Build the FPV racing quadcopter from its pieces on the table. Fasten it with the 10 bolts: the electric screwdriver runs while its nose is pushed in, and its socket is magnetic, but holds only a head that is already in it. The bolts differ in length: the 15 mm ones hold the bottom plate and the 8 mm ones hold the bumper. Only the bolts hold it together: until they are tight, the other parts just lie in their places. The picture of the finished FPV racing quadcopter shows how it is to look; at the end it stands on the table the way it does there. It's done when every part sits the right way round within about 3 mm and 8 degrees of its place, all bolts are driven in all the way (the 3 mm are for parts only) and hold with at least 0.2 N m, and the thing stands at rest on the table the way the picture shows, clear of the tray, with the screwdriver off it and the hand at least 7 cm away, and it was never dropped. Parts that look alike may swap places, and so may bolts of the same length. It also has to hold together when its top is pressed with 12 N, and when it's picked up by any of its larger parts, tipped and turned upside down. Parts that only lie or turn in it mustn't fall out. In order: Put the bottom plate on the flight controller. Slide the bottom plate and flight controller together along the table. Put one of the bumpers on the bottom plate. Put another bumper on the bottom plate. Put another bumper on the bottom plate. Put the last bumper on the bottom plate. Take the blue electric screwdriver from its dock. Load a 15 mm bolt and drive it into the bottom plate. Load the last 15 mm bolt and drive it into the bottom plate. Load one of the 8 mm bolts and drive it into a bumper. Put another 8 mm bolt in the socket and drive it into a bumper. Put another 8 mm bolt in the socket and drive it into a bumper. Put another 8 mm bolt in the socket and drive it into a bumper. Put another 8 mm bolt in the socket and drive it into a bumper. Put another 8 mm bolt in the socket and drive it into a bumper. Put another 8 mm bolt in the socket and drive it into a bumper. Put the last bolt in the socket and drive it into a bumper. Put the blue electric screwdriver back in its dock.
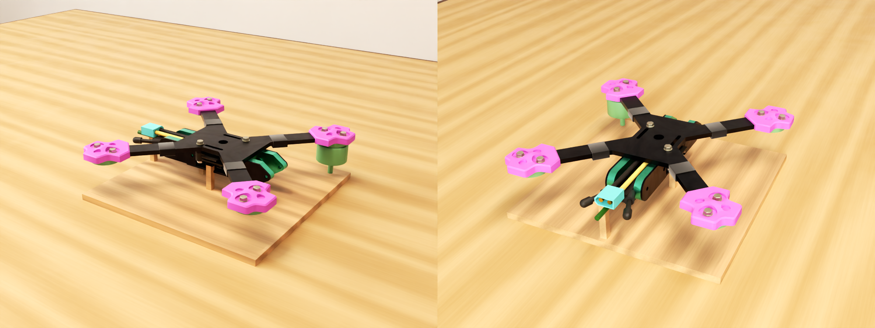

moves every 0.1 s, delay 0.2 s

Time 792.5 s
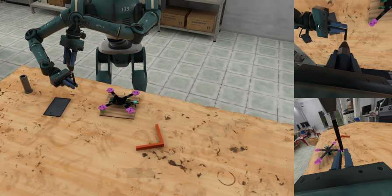C540 R406694506582515445444500417010e325670600 L404660502475590463583500444034e483638544

R487501507499499502500 L515495509
R484503507498498506500 L529507516
R489505497495496513500 L539516519
R497508486491494520500 L541518520
R504511478489492525500 L540519519e542521497
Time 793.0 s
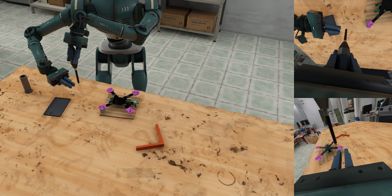C540 R400695509582519446447494416010e322666602 L412659507475589463583500444034e495643542

R509513474489490528500 L539519519
R510512470489489529500 L540519519
R509511468489487530500 L540518520e542514506
R508511468489485530500 L535518518e541504506
R507510470490483529500 L527518513
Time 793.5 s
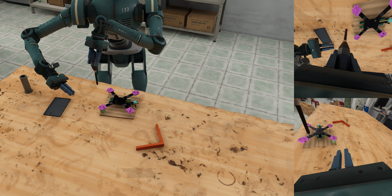C540 R403701497576545453471459413010e326665587 L432669516475589462583500444034e512653541

R502511475492481528500 L516519508
R496511481493480527500 L506518504
R486512491494479526500 L501512501
R477513498495477525500 L500506500
R470513505497475524500
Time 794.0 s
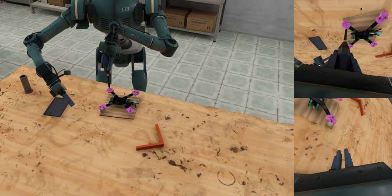C540 R405708481555577467534444425010e339663564 L444680523475590463583500444034e527658545

R466513509499474523500 L500500501
R464512510500474522500
R464513511502473521500
R464512511504472519500
R464511510505472518500
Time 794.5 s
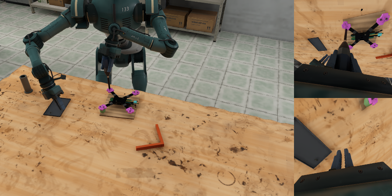C540 R386715485527595485585469458010e340658561 L444681523475590463583500444034e527659545

R468513508505475517500
R474515507504479514500
R484515505503487508500
R493513502
R499508500
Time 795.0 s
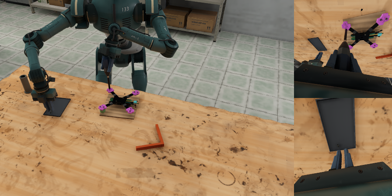C540 R369723489501600499600499501010e342657559 L444681523475590463583500444034e527659545

hold
R500500500
hold
hold
hold
